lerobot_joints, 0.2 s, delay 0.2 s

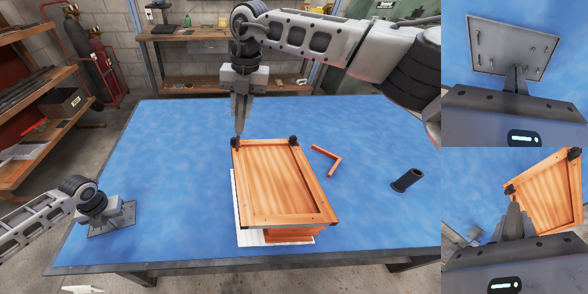R joints 97 13 -91 65 -84 93 -116, 535 -57 1090, 1 0 -100, -21 -98 0, 29. L joints 8 52 -30 96 49 -78 -141, 355 353 775, 0 0 -100, 27 -96 0, 2. Torso joints 490. Base. Head 0 45. Camera 120 0 1366, 71 0 -71, 0 -100 0
{"right_j1.pos": 97.0, "right_j2.pos": 13.1, "right_j3.pos": -91.0, "right_j4.pos": 64.8, "right_j5.pos": -84.3, "right_j6.pos": 93.5, "right_j7.pos": -115.9, "right_grip.pos": 26, "left_j1.pos": 7.8, "left_j2.pos": 51.8, "left_j3.pos": -30.0, "left_j4.pos": 95.8, "left_j5.pos": 49.3, "left_j6.pos": -78.1, "left_j7.pos": -141.0, "left_grip.pos": 2, "t1.pos": 489.9, "forward.pos": 0.0, "left.pos": 0.0, "turn_left.pos": 0.0, "pan.pos": -0.1, "tilt.pos": 45.0}

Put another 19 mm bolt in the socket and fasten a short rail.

{"right_j1.pos": 96.3, "right_j2.pos": 13.2, "right_j3.pos": -91.3, "right_j4.pos": 64.9, "right_j5.pos": -84.5, "right_j6.pos": 92.8, "right_j7.pos": -115.9, "right_grip.pos": 0, "left_j1.pos": 7.0, "left_j2.pos": 52.9, "left_j3.pos": -24.4, "left_j4.pos": 100.8, "left_j5.pos": 55.3, "left_j6.pos": -82.7, "left_j7.pos": -128.2, "left_grip.pos": 3, "t1.pos": 489.5, "forward.pos": 0.0, "left.pos": 0.0, "turn_left.pos": 0.0, "pan.pos": -0.2, "tilt.pos": 45.0}
